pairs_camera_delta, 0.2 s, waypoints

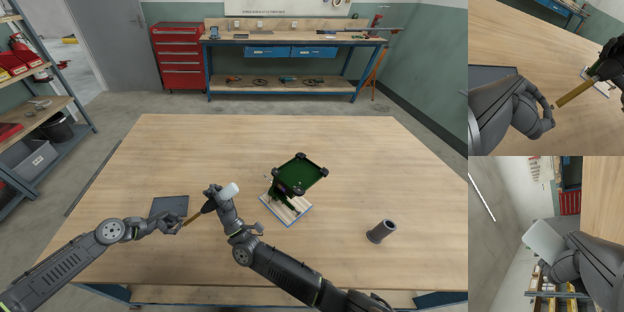R -67 97 535, -64 -65 -41, -3 -51 86, 0, tips 15 43 98, 17 45 104, 4 35 100, -11 40 102, -25 56 92. L -172 236 605, 86 48 18, -7 47 -88, 0, tips 15 -33 90, 16 -44 91, 6 -37 54, -8 -36 48, -18 -34 44. Base. Camera 670, 0 -72 -69

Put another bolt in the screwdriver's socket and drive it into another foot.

R: position x=+0 y=-1 z=-1 rotation rx=-0.1 ry=+0.1 rz=-0.1 thumb thumb_x=+7 thumb_y=+25 thumb_z=-18 index index_x=-1 index_y=-28 index_z=-17 middle middle_x=+0 middle_y=+0 middle_z=-1 ring ring_x=+0 ring_y=-1 ring_z=+0 little little_x=+1 little_y=-1 little_z=+0 | L: position x=+0 y=+0 z=+0 rotation rx=-0.1 ry=-0.3 rz=+0.3 thumb thumb_x=+0 thumb_y=-4 thumb_z=-2 index index_x=+0 index_y=+3 index_z=-2 middle middle_x=+0 middle_y=+0 middle_z=+0 ring ring_x=+0 ring_y=+0 ring_z=+0 little little_x=+0 little_y=+0 little_z=+0 | base forward=+0 left=+0 turn_left=+0.0
